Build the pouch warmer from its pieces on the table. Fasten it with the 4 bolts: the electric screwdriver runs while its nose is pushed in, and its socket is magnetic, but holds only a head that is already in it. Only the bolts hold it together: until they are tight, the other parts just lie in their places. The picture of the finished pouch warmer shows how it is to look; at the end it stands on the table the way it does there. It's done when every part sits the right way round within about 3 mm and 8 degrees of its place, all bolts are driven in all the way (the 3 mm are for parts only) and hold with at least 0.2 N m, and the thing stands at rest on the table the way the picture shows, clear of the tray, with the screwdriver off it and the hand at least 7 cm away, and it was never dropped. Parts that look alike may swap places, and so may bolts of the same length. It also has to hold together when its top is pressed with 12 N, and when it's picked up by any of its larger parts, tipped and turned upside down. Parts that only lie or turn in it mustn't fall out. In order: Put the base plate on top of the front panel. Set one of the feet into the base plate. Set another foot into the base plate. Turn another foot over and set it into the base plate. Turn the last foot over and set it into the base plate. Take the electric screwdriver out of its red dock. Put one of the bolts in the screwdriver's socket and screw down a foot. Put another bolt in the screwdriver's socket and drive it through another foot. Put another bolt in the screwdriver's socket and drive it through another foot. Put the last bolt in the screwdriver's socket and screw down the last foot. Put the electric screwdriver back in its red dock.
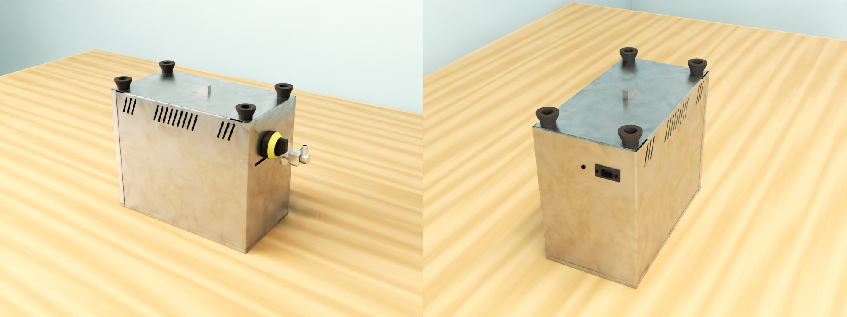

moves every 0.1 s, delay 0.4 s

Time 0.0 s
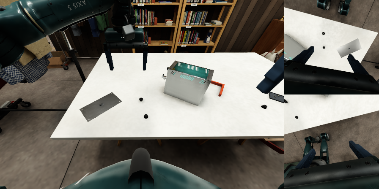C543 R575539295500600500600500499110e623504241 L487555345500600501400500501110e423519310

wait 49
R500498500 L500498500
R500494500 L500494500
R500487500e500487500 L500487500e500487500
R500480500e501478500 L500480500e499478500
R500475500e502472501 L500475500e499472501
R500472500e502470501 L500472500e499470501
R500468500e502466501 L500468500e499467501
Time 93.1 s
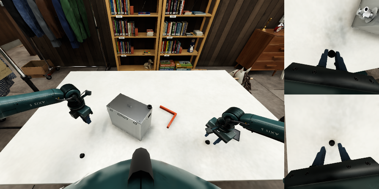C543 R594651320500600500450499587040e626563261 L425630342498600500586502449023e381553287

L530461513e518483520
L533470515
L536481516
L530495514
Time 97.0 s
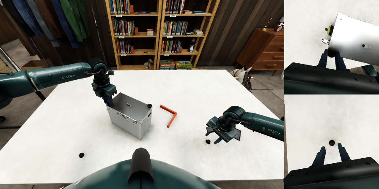C543 R594650320500600500450499587040e626562260 L454612354499600500586501450023e400548304

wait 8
L500502500500500500515
hold
hold
hold
hold
hold
hold
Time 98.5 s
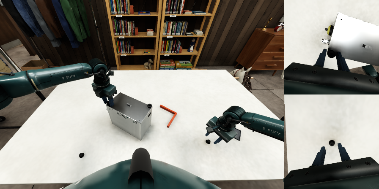C543 R594650320500600500450499587040e626562260 L454613354499600500586501450038e400548304

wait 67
R500504500 L500494500
R501511501 L499483499
R502516501 L494477492500499500505
R502514501 L487480480
R500512500 L479492470500500500497
R500511500 L474507463
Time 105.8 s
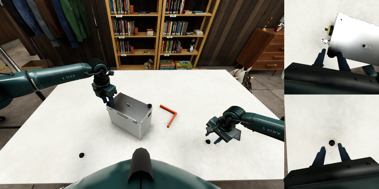C543 R594651320500600500450499587040e626563261 L454611354499600500586501449038e399547304

R500509499 L472520461
L473528463
R499501500500500500460 L474532466
L476534467
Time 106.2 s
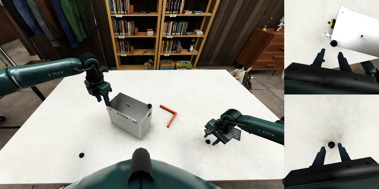C543 R594657321500600500450499587040e624565262 L448605345499600501587501450040e388545296

R500500500 L477534467
L477534467
L477535467
L477535467e488503475
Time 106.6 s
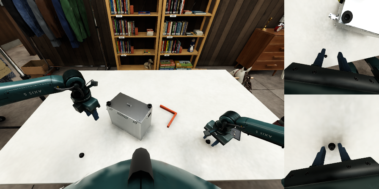C543 R594658320500600500450499587035e624566262 L436617330499600500587501450040e378549283

L478536470500500501500
L480536473
L485533479
L491527487
